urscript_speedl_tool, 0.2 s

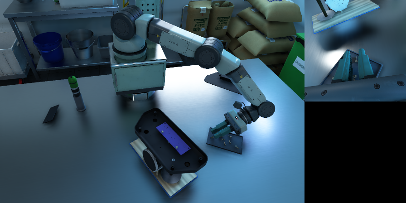R 286 723 557, -84 47 -26, -29 0 96, 17. Camera 1517, 1 69 72, 100 -2 0

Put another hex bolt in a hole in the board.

speedl(in_tool([-0.024, -0.004, 0.033, 0.00, 0.00, 0.00]), a=5)
rq_move(208)
